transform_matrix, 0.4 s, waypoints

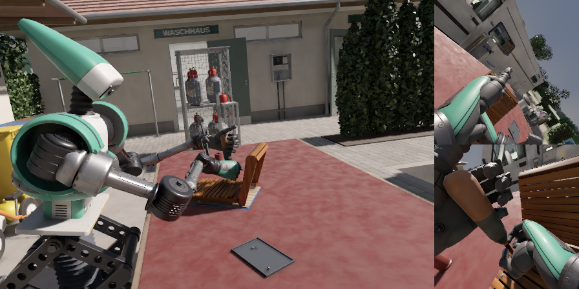R 552 276 72, 16 80 -57, 98 -19 0, 4, tips 18 33 106, 18 61 108, 7 43 75, -10 40 66, -22 39 59. L 532 214 221, -4 -100 5, -100 4 -2, 0, tips 65 -96 79, 22 -63 94, 5 -64 99, -12 -60 94, -31 -54 80. Base. Camera 361 -936 481, 11 97 -22, 99 -14 -9
right matrix: 0.111 0.981 0.157 0.552 0.562 -0.192 0.805 0.276 0.820 -0.001 -0.573 0.072; gripper: 0.004; thumb: 0.018 0.033 0.106; index: 0.018 0.061 0.108; middle: 0.007 0.043 0.075; ring: -0.010 0.040 0.066; little: -0.022 0.039 0.059
left matrix: -0.014 -0.999 -0.042 0.532 0.052 0.042 -0.998 0.214 0.999 -0.016 0.051 0.221; gripper: 0.000; thumb: 0.065 -0.096 0.079; index: 0.022 -0.063 0.094; middle: 0.005 -0.064 0.099; ring: -0.012 -0.060 0.094; little: -0.031 -0.054 0.080
base: 0.000 0.000 0.000

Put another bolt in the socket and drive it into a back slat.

right matrix: 0.111 0.981 0.157 0.552 0.562 -0.192 0.805 0.276 0.820 -0.001 -0.572 0.072; gripper: 0.005; thumb: 0.018 0.032 0.107; index: 0.018 0.060 0.108
left matrix: -0.008 -0.999 -0.038 0.532 0.054 0.037 -0.998 0.214 0.998 -0.010 0.054 0.221; thumb: 0.064 -0.096 0.079; index: 0.022 -0.052 0.076; middle: 0.005 -0.052 0.079; ring: -0.012 -0.049 0.075; little: -0.030 -0.054 0.080
